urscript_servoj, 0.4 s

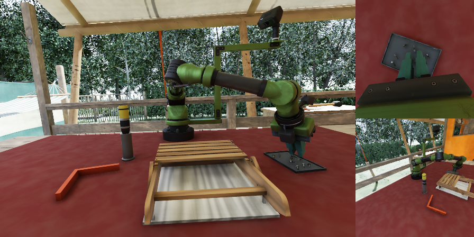R joints 1 72 68 77 -54 71 89, 357 385 45, -33 43 -84, 79 61 -1, 12. Camera 864 39 243, -99 -4 -16, -4 100 -5
servoj([0.0204, 1.2538, 1.1926, 1.3448, -0.9361, 1.2314, 1.5521])
rq_move(222)

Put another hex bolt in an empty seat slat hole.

servoj([0.0260, 1.3229, 1.2165, 1.3897, -0.8806, 1.0804, 1.6517])
